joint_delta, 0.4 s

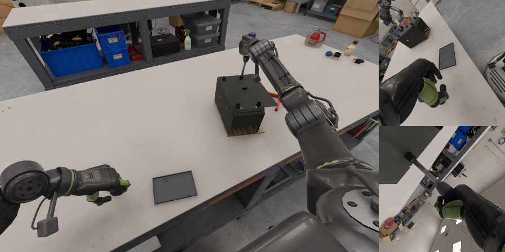R joints 60 47 -30 51 15 -33 -62, 682 -656 287, 38 -92 -11, 89 39 -25, 0, tips 35 64 103, 20 39 66, 5 37 67, -9 32 64, -23 35 63. L joints 43 41 -54 116 76 -69 -26, 376 66 93, 0 -4 -100, -10 99 -4, 6, tips 18 -32 107, 18 -63 108, 6 -43 74, -10 -40 66, -21 -39 60. Torso joints 396. Base. Head -26 46. Camera 94 -36 606, 62 -31 -72, -44 -90 0

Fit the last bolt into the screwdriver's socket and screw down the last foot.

R504511500531501473498500t499501500i501507491m500509490r498510488l501506482 L479433473483374536612510t499507500i499494499m500500500r500500500l501500499 B500500500 E501500
